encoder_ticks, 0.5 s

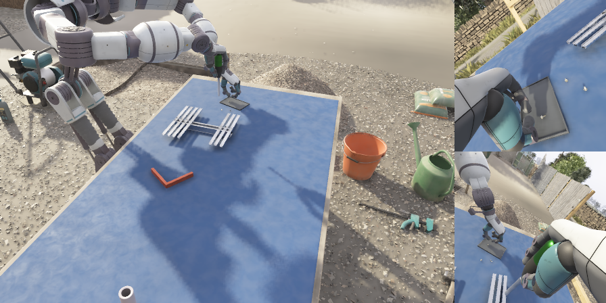R joints 118 44 -100 99 112 -37 -25, 743 -21 329, 8 19 -98, 33 92 20, 17, tips 21 38 153, 33 74 154, 8 76 154. L joints 95 63 -105 104 34 -37 64, 706 320 27, 4 -1 -100, -98 17 -4, 0, tips 24 -44 133, 27 -73 135, 8 -54 93. Torso joints 489. Base. Camera 1231 -1426 968, -24 77 -59, 95 31 2
3389,2545,913,3176,3320,1623,1758,17,21,38,153,33,74,154,8,76,154,3125,2761,853,3233,2435,1633,2771,0,24,-44,133,27,-73,135,8,-54,93,489,0,0,2048

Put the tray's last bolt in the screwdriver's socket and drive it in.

3390,2545,912,3177,3319,1622,1759,2,24,67,142,31,60,149,8,61,147,3113,2752,860,3235,2421,1617,2789,0,24,-44,133,27,-73,135,8,-54,92,489,0,0,2048
